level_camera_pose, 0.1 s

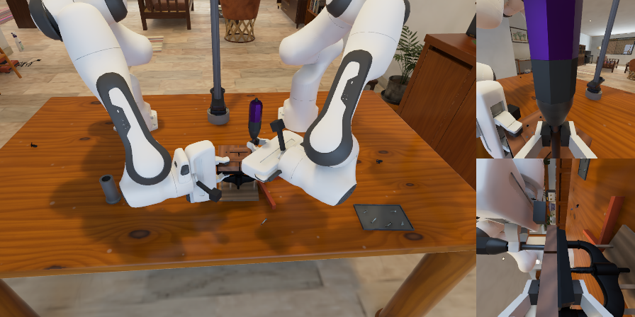R -32 536 622, 91 0 41, 0 100 0, 34. L 52 464 644, -74 -4 67, 68 -1 74, 10. Camera 669, 1 63 78, 100 -1 0
R492634405591500541500600500034 L513616411426496567568499574010

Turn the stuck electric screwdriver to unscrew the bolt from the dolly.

R492634406591500541500600500000 L513616411416496554554501584000
